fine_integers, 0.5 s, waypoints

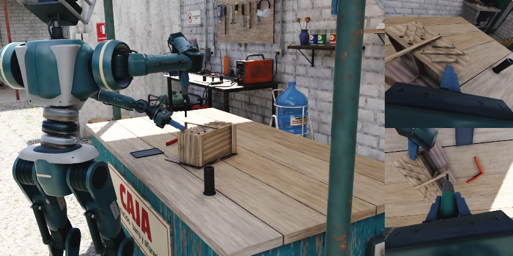R 568 -276 351, 13 -10 -99, 58 82 0, 32. L 421 -312 169, 12 -87 -47, -99 -13 -1, 0. Base. Camera -1197 -972 599, 91 34 -24, 35 -94 -3
56833,-27574,35084,9040,28422,-826,3200,42143,-31184,16853,16790,-14734,10153,0,0,0,0

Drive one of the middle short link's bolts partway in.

47393,-37912,35140,9044,28419,-835,0,42131,-31200,16756,16810,-14749,10135,0,11,15,1
